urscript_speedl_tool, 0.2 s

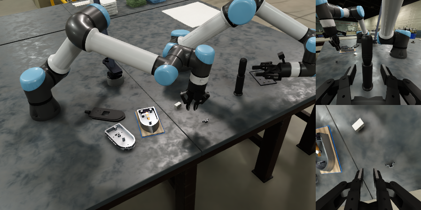R 116 760 949, -14 99 9, 99 13 9, 24. L 465 725 1164, -100 4 9, 9 0 100, 58. Camera 865, -3 62 78, 100 5 0

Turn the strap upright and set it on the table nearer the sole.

speedl(in_tool([-0.046, 0.207, -0.023, -0.19, -0.03, -1.00]), a=5) # right
rq_move(184) # right
speedl(in_tool([0.000, 0.001, -0.001, 0.00, 0.00, 0.00]), a=5) # left
rq_move(82) # left
